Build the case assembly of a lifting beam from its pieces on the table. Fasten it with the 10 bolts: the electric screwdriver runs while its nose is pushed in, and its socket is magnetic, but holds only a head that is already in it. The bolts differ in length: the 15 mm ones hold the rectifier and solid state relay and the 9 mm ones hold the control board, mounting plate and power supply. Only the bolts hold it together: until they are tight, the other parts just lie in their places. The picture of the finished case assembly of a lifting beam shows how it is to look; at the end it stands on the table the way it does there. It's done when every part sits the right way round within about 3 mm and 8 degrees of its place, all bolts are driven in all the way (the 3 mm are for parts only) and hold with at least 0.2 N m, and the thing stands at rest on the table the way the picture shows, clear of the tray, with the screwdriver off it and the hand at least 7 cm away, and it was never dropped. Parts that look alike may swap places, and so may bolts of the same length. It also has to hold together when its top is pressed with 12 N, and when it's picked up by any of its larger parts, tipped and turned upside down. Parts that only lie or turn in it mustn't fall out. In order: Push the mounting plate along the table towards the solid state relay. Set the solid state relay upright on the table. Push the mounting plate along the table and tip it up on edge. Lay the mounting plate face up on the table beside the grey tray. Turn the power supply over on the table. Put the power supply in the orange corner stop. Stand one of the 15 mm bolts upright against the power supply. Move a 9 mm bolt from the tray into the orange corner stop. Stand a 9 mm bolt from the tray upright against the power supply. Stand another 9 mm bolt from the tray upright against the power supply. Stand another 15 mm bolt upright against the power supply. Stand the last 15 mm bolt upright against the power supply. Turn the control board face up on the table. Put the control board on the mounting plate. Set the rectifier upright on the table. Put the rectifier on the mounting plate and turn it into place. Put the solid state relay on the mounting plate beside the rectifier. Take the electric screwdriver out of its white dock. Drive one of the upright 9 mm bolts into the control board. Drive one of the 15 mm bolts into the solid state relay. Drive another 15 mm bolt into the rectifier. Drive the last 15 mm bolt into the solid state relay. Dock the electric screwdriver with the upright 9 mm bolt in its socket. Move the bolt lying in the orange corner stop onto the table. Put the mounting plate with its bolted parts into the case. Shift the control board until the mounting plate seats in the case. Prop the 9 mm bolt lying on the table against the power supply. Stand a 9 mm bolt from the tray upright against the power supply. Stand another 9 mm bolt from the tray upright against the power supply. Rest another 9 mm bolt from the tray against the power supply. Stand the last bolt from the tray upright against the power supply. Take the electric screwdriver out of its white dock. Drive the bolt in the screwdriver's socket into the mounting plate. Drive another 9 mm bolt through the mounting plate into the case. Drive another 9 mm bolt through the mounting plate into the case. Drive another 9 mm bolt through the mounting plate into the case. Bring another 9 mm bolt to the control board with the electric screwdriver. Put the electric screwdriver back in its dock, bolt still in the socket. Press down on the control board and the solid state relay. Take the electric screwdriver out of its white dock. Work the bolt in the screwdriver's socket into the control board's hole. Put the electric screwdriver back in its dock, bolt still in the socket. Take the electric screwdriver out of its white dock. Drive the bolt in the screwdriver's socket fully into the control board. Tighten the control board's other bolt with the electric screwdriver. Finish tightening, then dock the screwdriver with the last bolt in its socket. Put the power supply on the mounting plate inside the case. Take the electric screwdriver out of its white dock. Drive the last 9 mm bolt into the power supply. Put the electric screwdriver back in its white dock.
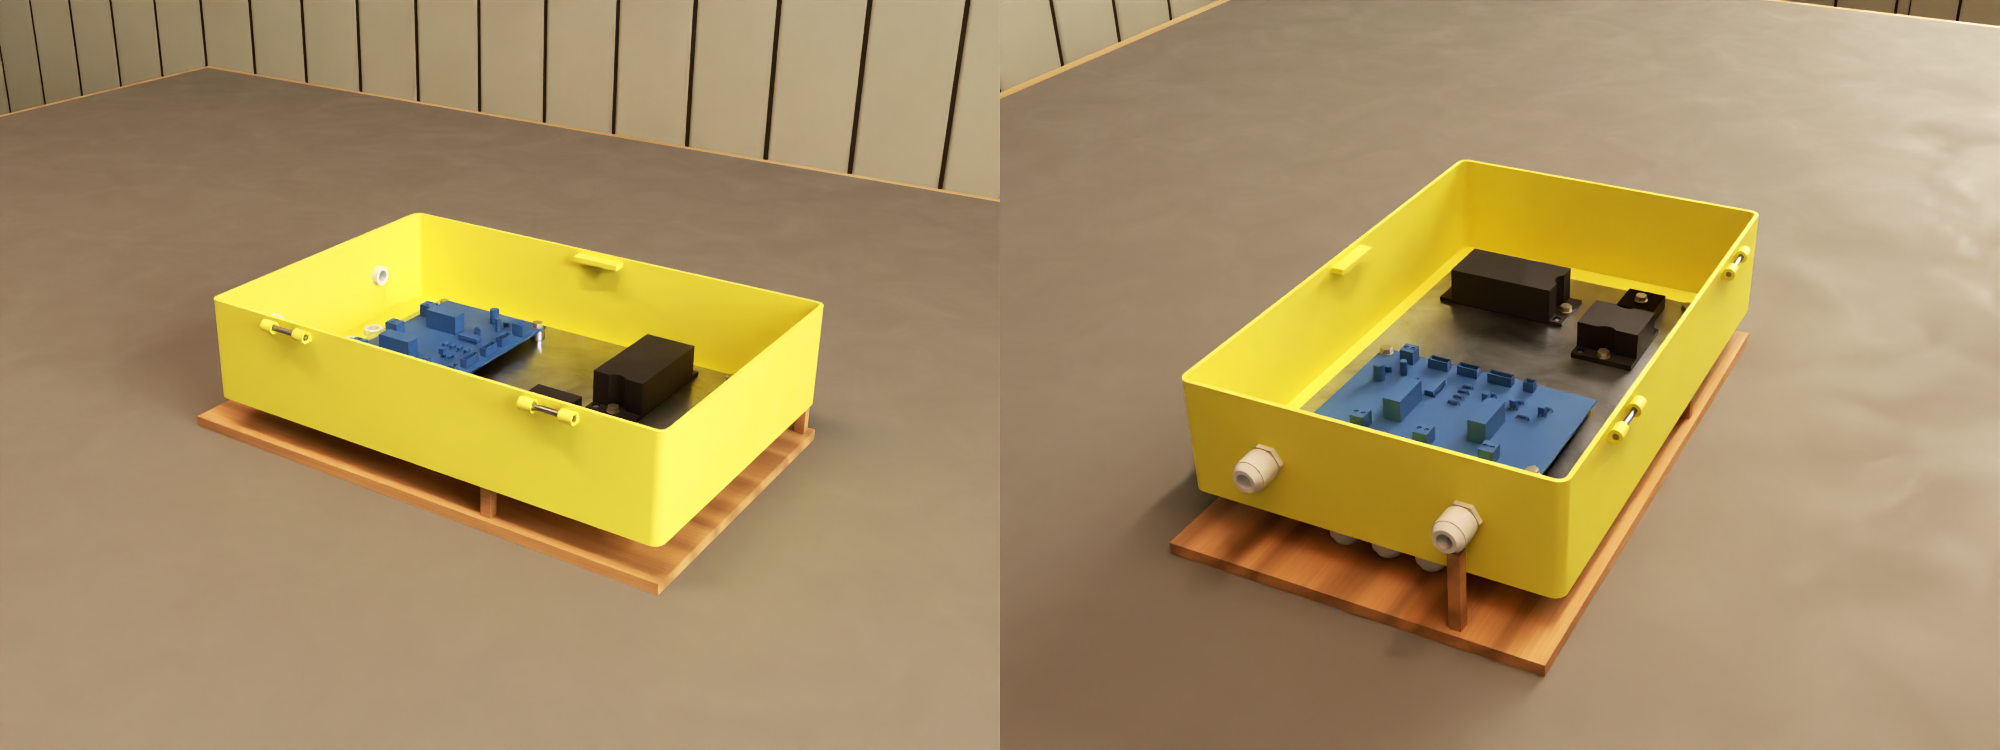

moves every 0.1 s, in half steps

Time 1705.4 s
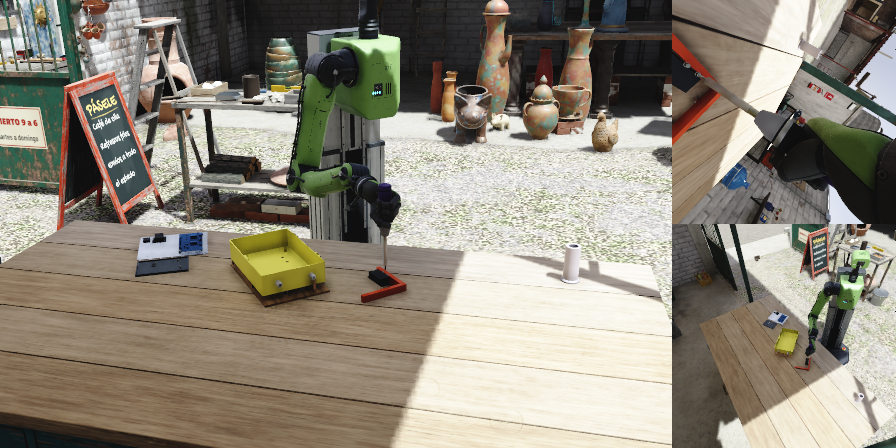C521 R525655658481513403597515482000t537565602i520535572m505534571r491530567e470660766

hold
hold
Rm501511485r499513484
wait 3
Ri502509484
Rm500511485
hold
